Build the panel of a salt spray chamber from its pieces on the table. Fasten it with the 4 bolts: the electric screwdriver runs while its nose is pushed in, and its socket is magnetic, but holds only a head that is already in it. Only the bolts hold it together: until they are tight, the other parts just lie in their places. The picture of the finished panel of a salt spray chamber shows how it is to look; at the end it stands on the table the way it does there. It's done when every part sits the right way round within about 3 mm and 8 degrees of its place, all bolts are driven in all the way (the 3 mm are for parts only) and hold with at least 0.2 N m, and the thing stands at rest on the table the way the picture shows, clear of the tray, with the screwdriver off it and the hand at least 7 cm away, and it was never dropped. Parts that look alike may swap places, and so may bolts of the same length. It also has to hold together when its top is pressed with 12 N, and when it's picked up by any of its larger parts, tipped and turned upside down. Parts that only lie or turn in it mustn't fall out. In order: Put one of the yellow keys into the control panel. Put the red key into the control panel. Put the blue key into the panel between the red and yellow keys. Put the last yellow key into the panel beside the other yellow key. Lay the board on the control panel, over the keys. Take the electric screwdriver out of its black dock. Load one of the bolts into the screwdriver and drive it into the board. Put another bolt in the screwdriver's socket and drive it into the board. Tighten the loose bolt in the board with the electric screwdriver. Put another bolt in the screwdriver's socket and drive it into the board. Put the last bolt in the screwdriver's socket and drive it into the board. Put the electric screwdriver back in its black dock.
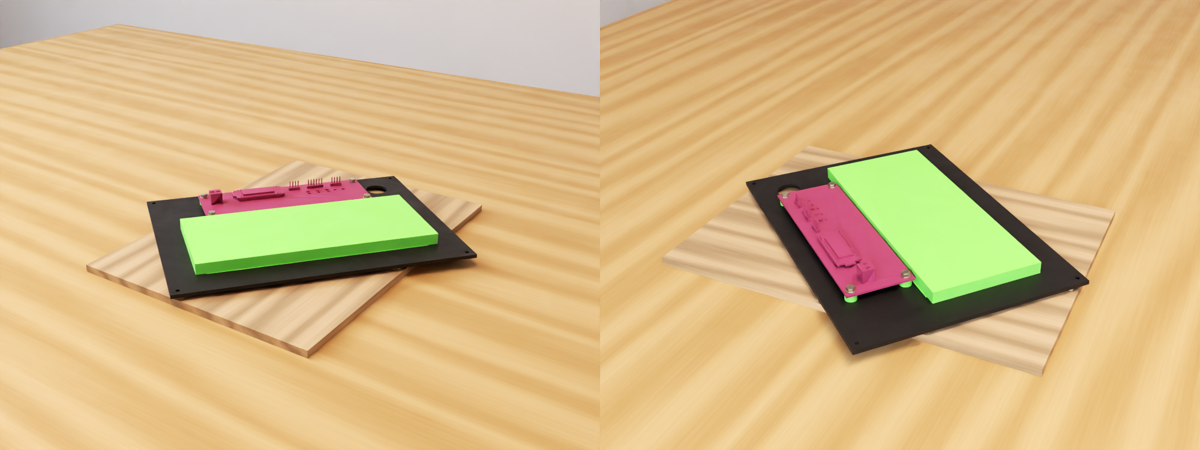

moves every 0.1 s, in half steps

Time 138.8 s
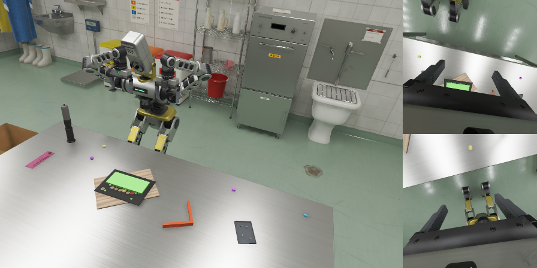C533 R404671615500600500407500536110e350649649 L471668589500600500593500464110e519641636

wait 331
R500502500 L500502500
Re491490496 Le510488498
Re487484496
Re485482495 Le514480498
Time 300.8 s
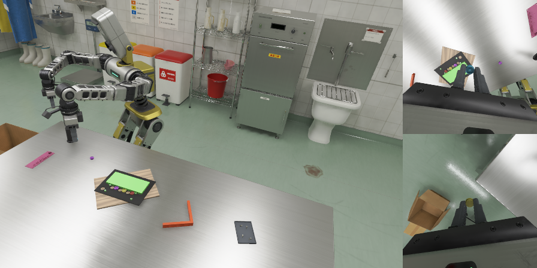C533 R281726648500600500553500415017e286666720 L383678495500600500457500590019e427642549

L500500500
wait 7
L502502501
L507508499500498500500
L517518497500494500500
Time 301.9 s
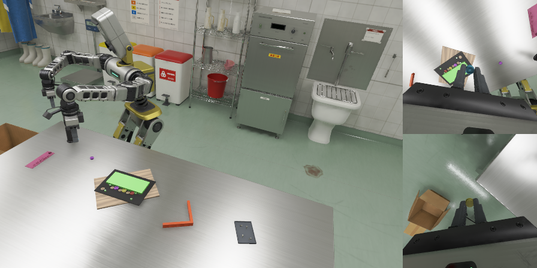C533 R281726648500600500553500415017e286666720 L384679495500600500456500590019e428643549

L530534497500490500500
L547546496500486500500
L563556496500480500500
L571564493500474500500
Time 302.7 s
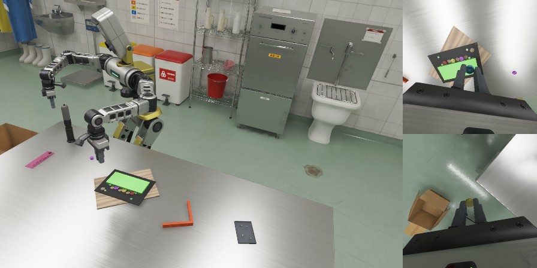C533 R281726648500600500553500415017e286666720 L410705492500600501428500569019e453654549

L570572490498466499500
L570572495500468500500
L569572497500468500500
L565574499500470500500
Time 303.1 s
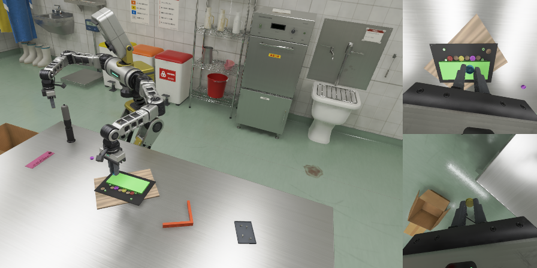C533 R281726648500600500553500415017e286666720 L425720491500600500413500550019e462660552

L561578499500472500500
L555578496500474500500
L547574495500478500500
L535562493498484499500
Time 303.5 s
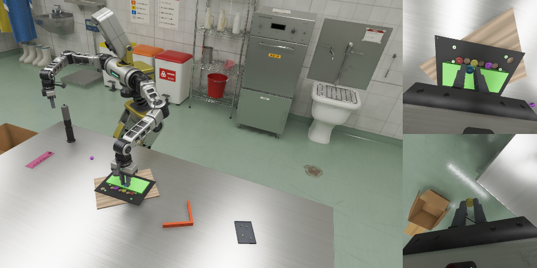C533 R281726648500600500553500415017e286666720 L436736491500600501406500533019e466664553

L519542494498490499500
L509524496
L504510497
hold
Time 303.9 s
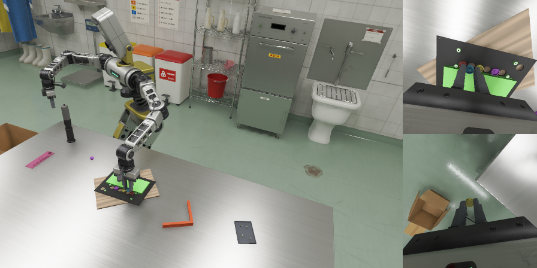C533 R281726648500600500553500415017e286666720 L438741490501600500405501531019e465666553

hold
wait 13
L499502502
L499508502
L499516502
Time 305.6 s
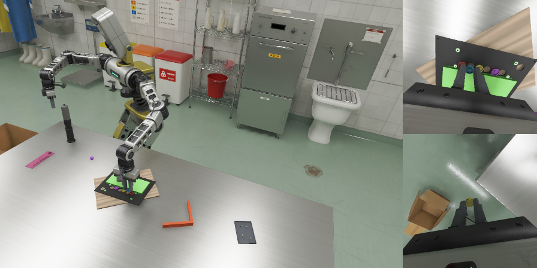C533 R281726648500600500553500415017e286666720 L438742490501600500405501531019e465666553

L497518501
L496516503
L497510501
L498506499
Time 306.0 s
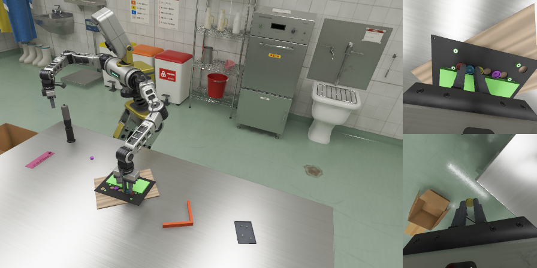C533 R281726648500600500553500415017e286666720 L437745490501600500405500531019e464667553

hold
L503502499
L504502502
hold
L501502503
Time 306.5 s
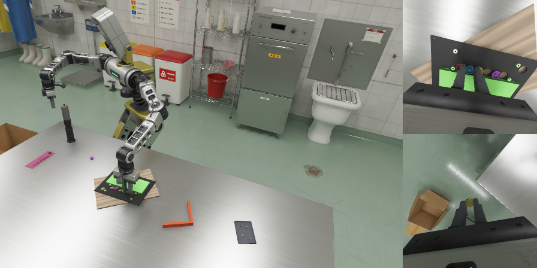C533 R281726648500600500553500415017e286666720 L437745490500600500405500531019e465667553

hold
L499504502
L497504501
L498504499
hold
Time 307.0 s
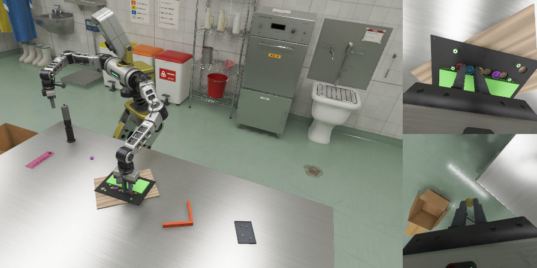C533 R281726648500600500553500415017e286666720 L437745490500600500405500531019e464667553

L500504500
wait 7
L500502500
L500500500
hold
L502500501
L501500503
L498500504
